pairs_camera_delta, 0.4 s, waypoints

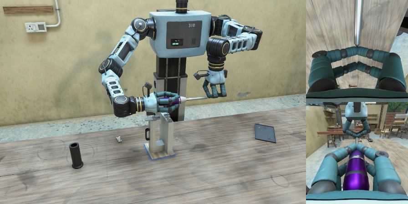R 93 -6 953, 98 -10 17, 20 45 -87, 0, tips 20 -6 129, 19 5 131, -19 9 129, -19 -11 130. L 254 -13 986, 4 88 47, -22 -45 87, 0, tips 19 5 108, 19 -5 108, -19 -5 108, -19 5 108. Base. Camera 709, 0 -89 -46

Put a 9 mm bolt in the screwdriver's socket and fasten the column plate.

R: position x=+9 y=+0 z=+2 thumb thumb_x=-1 thumb_y=+8 thumb_z=-3 index index_x=+0 index_y=-15 index_z=-8 middle middle_x=+0 middle_y=-12 middle_z=-5 ring ring_x=+0 ring_y=+14 ring_z=-6 | L: position x=-2 y=+0 z=+0 rotation rx=+0.0 ry=+0.0 rz=+0.1 grip=+1 thumb thumb_x=+0 thumb_y=-7 thumb_z=-5 index index_x=+0 index_y=+11 index_z=-9 middle middle_x=+0 middle_y=+11 middle_z=-9 ring ring_x=+0 ring_y=-11 ring_z=-9 | base forward=+0 left=+0 turn_left=+0.0
